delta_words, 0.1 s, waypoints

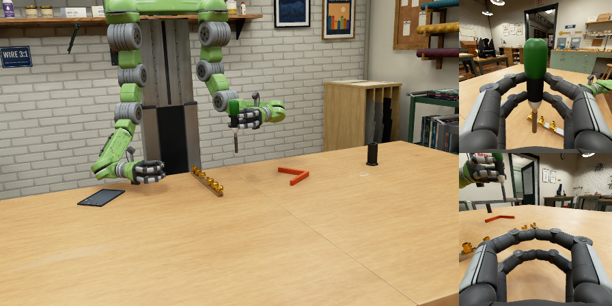R -255 408 1363, 95 0 -33, -33 0 -95, 0, tips 19 -7 129, 18 6 130, -18 6 130, -18 -6 130. L 11 243 1411, -64 -1 -77, -77 2 64, 21, tips 19 18 145, 18 -19 145, -18 -19 145, -18 18 145. Base. Camera 1242, -1 25 97, 100 5 0

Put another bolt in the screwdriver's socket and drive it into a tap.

R right 0 tipaway 0t500504498i500493497m500493496r500507496 L left 70 near 30 tipaway 0 close 15t500471485i499544472m499544471r499457472 B500500500
